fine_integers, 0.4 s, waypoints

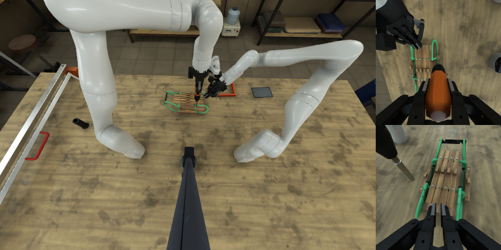R 428 -109 119, -20 65 -73, 98 19 -10, 9. L 342 -37 284, 1 1 -100, -100 2 -1, 33. Camera -101 2 803, 41 1 -91, 3 -100 0
42776,-10942,11938,-16002,-18705,-5151,858,34187,-3662,28357,-21897,22274,39,3293

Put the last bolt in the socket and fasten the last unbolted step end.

45732,-21473,11602,-13183,-23136,-4193,930,39137,-4944,33859,-19513,25002,-4188,2240
